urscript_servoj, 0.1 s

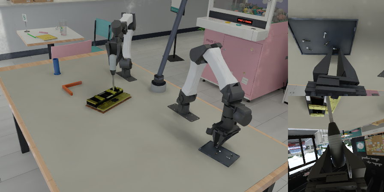R joints 46 -26 121 25 90 0, 297 -54 216, 59 62 -51, -72 69 0, 37. L joints -82 15 113 53 90 96, 150 613 15, 0 0 -100, -4 -100 0, 19. Camera 965 1171 723, -52 -72 -45, -82 58 3
servoj([0.8030, -0.4522, 2.1169, 0.4436, 1.5670, -0.0061]) # right
rq_move(129) # right
servoj([-1.4266, 0.2557, 1.9685, 0.9171, 1.5667, 1.6789]) # left
rq_move(191) # left

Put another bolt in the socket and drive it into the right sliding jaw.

servoj([0.8030, -0.4452, 2.1169, 0.4410, 1.5670, -0.0061]) # right
rq_move(163) # right
servoj([-1.4266, 0.2556, 1.9685, 0.9173, 1.5665, 1.6768]) # left
rq_move(204) # left
